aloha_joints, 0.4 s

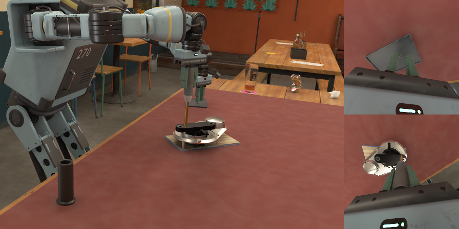R joints 120 26 -90 84 94 -92 88, 560 -130 235, 1 0 -100, -51 -86 0, 31. L joints 76 69 -67 93 76 -77 -3, 465 464 34, 0 0 -100, -44 -90 0, 22. Torso joints 425. Base. Camera 907 -1447 532, -28 92 -29, 95 31 6
[1.330, 1.203, -1.176, 1.620, 1.327, -1.347, -0.053, 0.20, 2.092, 0.458, -1.577, 1.459, 1.641, -1.613, 1.530, 0.28, 0.425, 0.000, 0.000, 0.000]

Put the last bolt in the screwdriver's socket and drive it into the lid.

[1.331, 1.201, -1.176, 1.618, 1.327, -1.348, -0.054, 0.20, 2.021, 0.460, -1.490, 1.462, 1.574, -1.662, 1.532, 0.19, 0.425, 0.000, 0.000, 0.000]
